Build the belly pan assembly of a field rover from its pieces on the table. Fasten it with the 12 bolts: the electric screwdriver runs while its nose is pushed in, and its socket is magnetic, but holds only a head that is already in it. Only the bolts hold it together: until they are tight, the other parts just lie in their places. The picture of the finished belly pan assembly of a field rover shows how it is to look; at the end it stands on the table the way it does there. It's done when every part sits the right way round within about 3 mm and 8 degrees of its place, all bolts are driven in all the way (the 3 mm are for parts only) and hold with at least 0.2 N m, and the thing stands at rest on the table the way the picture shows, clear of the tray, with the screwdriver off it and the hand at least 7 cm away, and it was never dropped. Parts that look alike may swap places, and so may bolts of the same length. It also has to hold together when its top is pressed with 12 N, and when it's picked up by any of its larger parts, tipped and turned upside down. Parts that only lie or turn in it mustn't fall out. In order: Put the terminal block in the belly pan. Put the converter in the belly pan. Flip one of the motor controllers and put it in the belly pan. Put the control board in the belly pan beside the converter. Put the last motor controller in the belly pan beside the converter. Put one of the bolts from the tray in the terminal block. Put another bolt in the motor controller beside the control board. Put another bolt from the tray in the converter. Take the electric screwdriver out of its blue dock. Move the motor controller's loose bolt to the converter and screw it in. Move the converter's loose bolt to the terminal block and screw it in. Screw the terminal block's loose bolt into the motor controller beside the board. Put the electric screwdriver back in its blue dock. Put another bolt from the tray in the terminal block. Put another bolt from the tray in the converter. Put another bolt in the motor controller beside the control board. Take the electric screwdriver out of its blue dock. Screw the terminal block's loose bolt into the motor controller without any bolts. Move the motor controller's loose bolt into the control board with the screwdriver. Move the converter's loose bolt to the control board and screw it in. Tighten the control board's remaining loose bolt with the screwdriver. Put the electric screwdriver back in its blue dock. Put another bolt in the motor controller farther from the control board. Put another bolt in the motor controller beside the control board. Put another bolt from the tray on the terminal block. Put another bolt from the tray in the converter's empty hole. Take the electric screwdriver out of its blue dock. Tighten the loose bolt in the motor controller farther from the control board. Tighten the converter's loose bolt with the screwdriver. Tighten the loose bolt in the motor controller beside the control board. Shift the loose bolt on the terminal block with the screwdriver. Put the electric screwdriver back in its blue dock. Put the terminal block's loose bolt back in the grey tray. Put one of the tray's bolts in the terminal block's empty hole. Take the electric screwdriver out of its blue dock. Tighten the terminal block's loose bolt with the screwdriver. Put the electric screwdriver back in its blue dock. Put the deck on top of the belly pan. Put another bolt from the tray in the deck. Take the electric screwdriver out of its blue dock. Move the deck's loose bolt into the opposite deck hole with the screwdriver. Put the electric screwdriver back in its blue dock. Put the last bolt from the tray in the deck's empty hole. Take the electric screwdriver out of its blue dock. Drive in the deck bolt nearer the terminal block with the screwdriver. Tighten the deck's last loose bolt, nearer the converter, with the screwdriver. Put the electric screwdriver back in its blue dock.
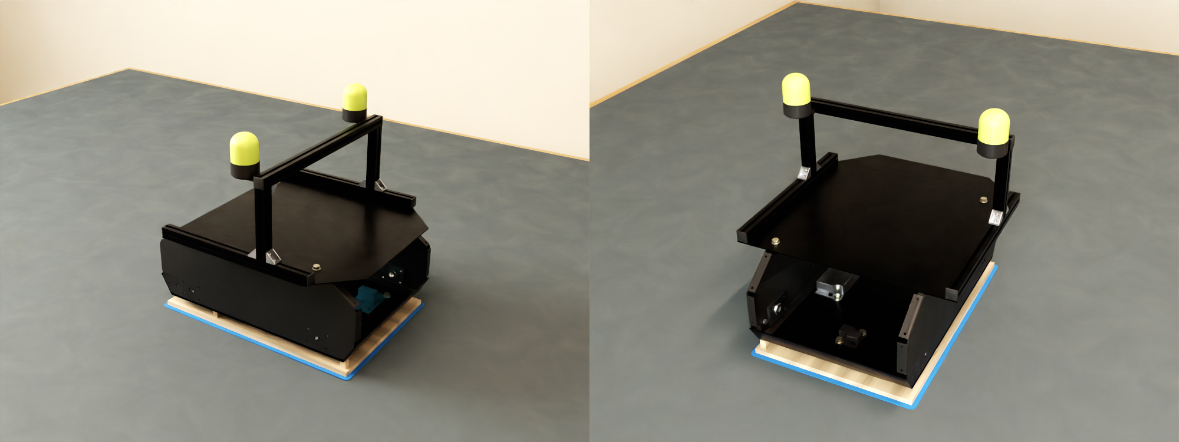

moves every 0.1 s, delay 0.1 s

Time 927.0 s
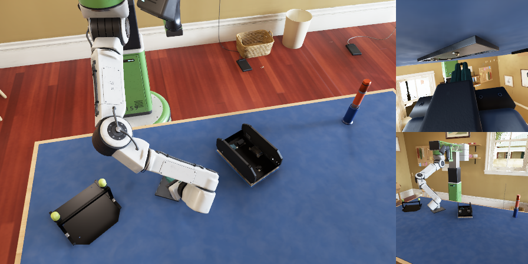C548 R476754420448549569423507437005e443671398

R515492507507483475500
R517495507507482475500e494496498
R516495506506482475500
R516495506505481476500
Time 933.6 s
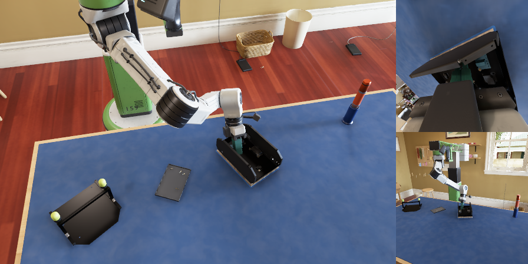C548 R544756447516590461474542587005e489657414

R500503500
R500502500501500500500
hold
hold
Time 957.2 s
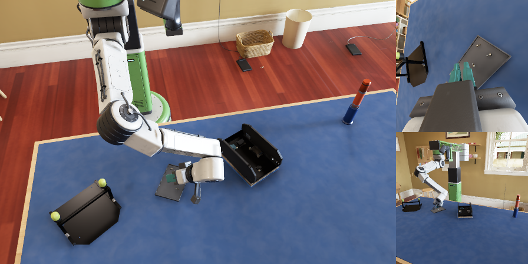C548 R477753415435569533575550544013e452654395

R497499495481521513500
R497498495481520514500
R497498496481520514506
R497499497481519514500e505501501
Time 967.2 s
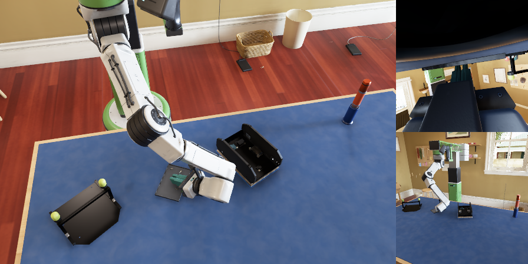C548 R480757420427547550444500417005e468665403

R515466502505493489500
R524465505508488481500
R530466506509484477500e494465491
R531468506509483477500
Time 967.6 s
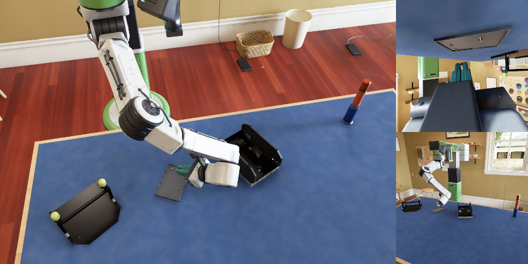C548 R489743422432560543461520410005e466650398

R531473505509481478500
R531479504508480478500e498482498
R532485504507479479500
R532489504506478480500
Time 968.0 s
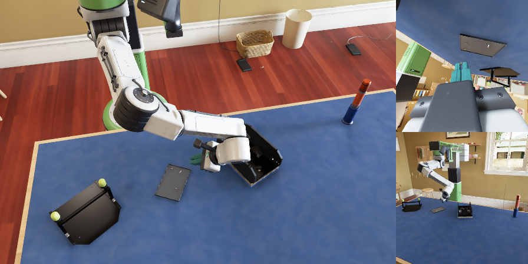C548 R501734423442574534493537407005e465643397

R531492505505477480500e504493502
R531495505504476481500
R532498505503475482500
R532501506502474483500
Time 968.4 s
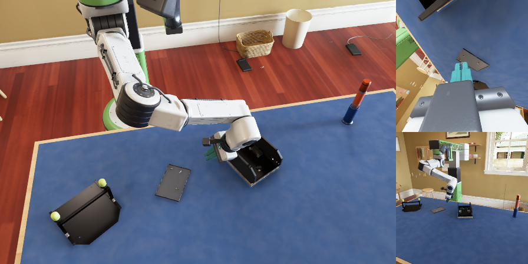C548 R514731425455587522536540416005e466639398

R533499505501473484500e511498505
R532500505500473485500
R533500505499473486500
R533501506498472487500e515499507
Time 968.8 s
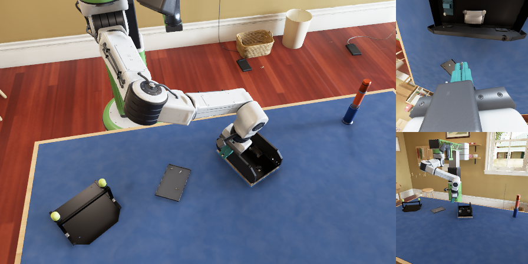C548 R528731428470595508574529439005e471639400

R535499506496472488500
R534499506495472489500
R534500506494471491500
R534500506493471492500
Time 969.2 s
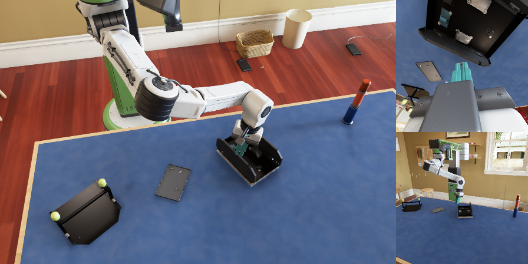C548 R543731430486599493596512474005e477639403

R535500506492471492500e520496512
R534501506491472493500
R532511506490474495500
R529523505491477496500
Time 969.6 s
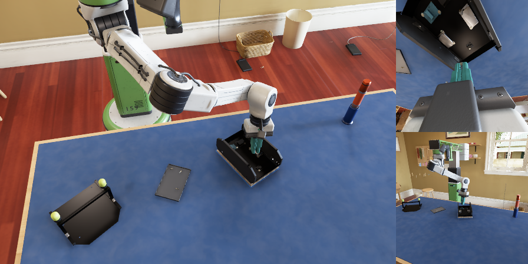C548 R558732433502598478599502516005e486639409

R518536504494485497500
R507542502497494498500e509527510
R501539501
R500529500
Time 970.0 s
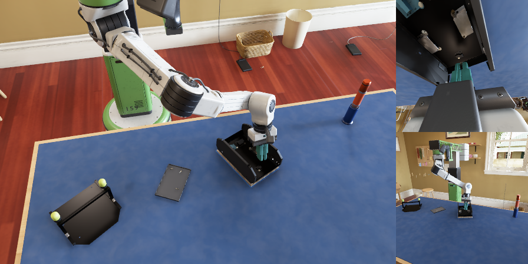C548 R565748434509596472594501534005e493647415

R500514499
hold
R499500500
hold
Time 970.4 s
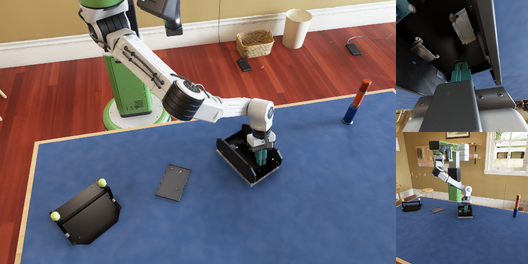C548 R565753434510596472594500533005e494653416

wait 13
R500500500
R500502500
R499504500
R499505500
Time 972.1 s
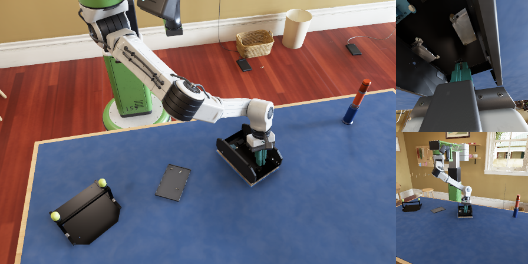C548 R565754434510596472594500533005e493654417

R499505500
R499504500
R499502500
R500501500
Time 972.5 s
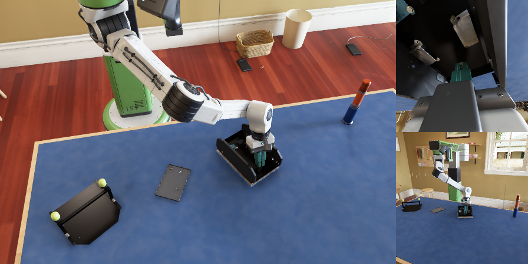C548 R564756434510596472594500533005e493655417

hold
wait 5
R499500500
R499501500
hold
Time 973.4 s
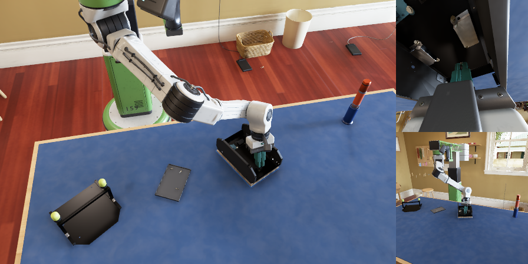C548 R564756434510596472594500533005e493655417

R500501499
R501502499
hold
R500500500
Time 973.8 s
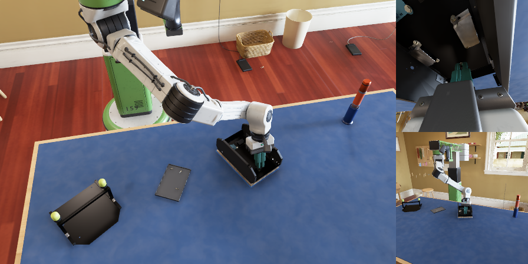C548 R564757434510596472594500533005e493656417

hold
hold
hold
R500500500500500500514
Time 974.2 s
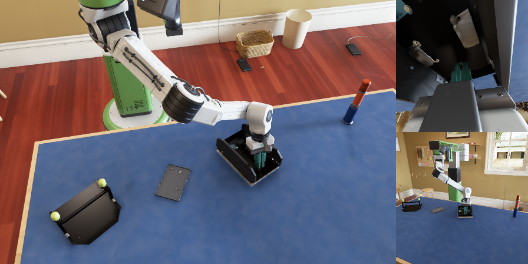C548 R564757434510596472594500533005e493656417

R500500500500500500504
R500499500
R500498500
R500497500
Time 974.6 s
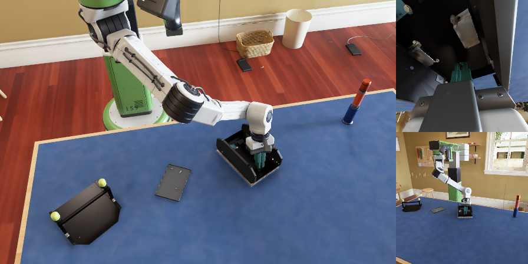C548 R564757434510596472594500533005e493656417

R500496500
R500495500
hold
hold
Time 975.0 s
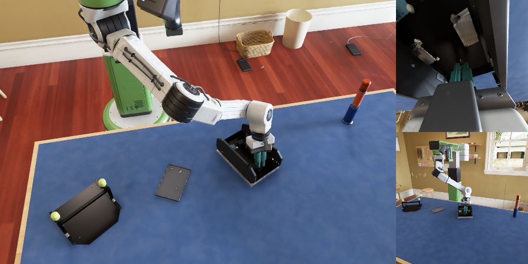C548 R564755434510596472594500533008e493655417

hold
hold
hold
hold
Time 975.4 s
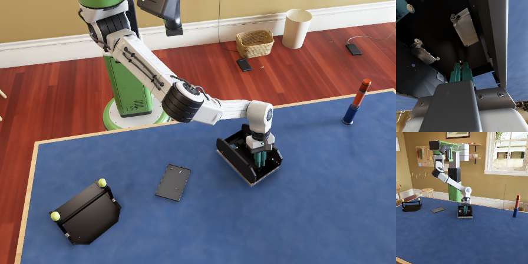C548 R564755434510596472594500533008e493655417

hold
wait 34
R500490500e500491497
R499477499
R497464499
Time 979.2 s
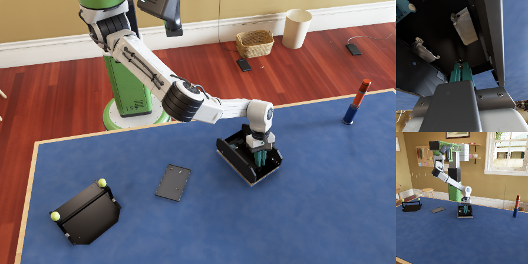C548 R564753434510596472594500533008e493654416

R495456500501502499500e491469489
R484461501504508497500
R469473500507515495505
R457486499509520494500e457495472
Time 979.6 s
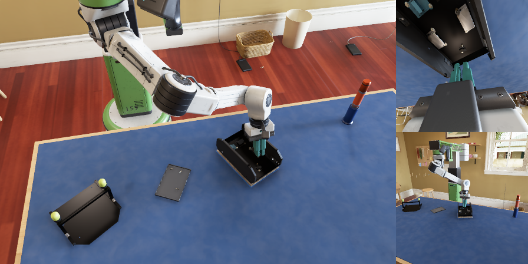C548 R557735433511596476597494522008e484641407

R454494500510522494500
R452499500511522494500
R450501498512522494497e443511477
R451499498512523495500
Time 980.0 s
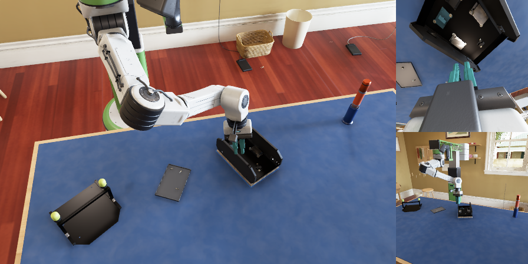C548 R537734433515598487598484488013e462644396

R453499498511523496500
R454499497511523497500
R452503497512522498500e437512496
R453508498512522498500
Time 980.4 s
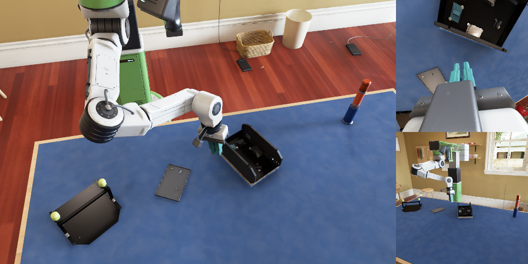C548 R519734432517599497589483457010e442648393

R454514500511521499500
R457522500511520500500
R461528498510518500500
R465533497509516500500
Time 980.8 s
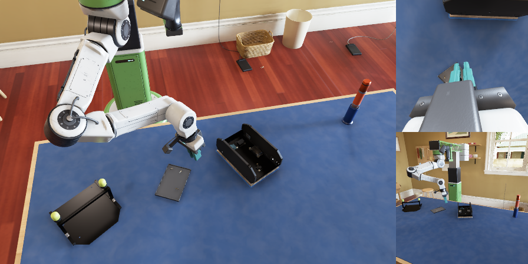C548 R500741431519598508571492430010e415657395

R469535499508514500500e462522518
R478533500506510500500
R488528500503506501500
R496518500
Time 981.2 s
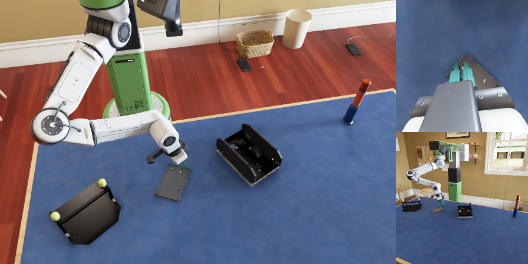C548 R488756431521597515556500417010e398668403

R499508500
R500501500
hold
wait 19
R500500500501500499500
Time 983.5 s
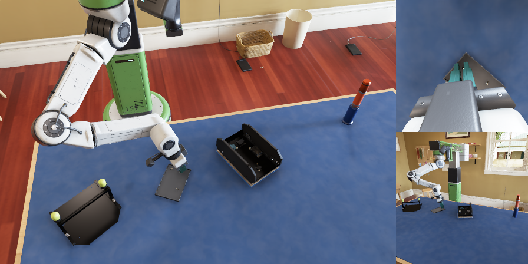C548 R488758431521597514556500417010e399670404

R501499501504500494500
R502498501508500489500
R503498501509500486500
R503498501509500486500
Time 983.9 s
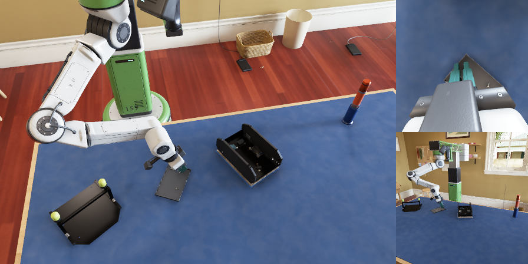C548 R489758431531593522556501417010e394670406

R502499502506500490500
R501501500
R500503500
R500503500
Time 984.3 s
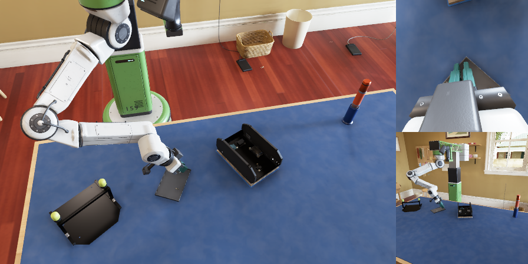C548 R490758431541587528556500417010e388670409

R500503500
R500504500
R500503501
R500502501
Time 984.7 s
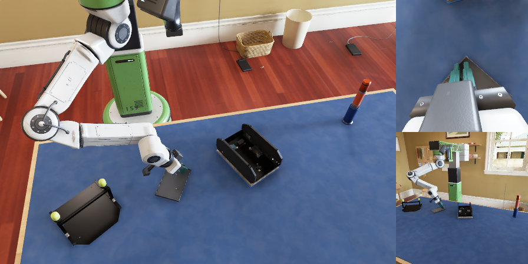C548 R490760431541587528556500417010e389671409

hold
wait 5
R500500499
hold
R500499499
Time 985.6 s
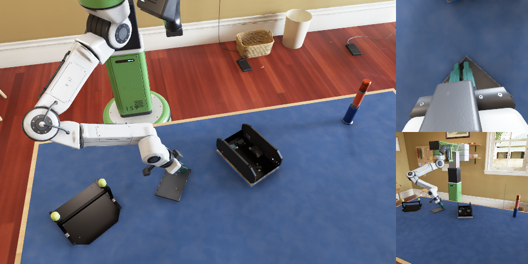C548 R489760431541587528556500417010e389671409

hold
hold
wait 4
R501501501
hold
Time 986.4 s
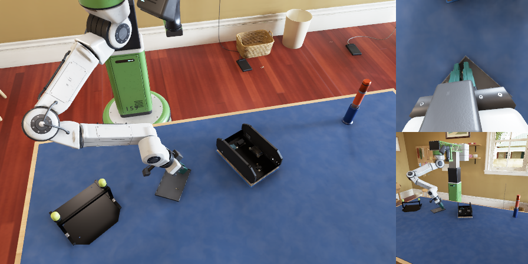C548 R489760431541587528556500417010e389671409

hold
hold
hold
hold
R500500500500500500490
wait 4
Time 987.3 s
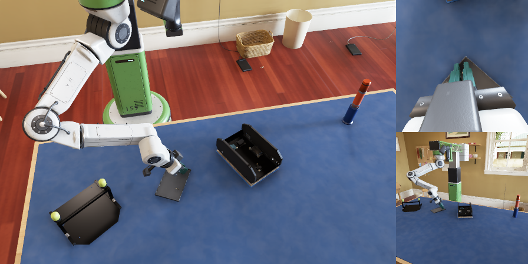C548 R490761431541587528556500417010e389671409

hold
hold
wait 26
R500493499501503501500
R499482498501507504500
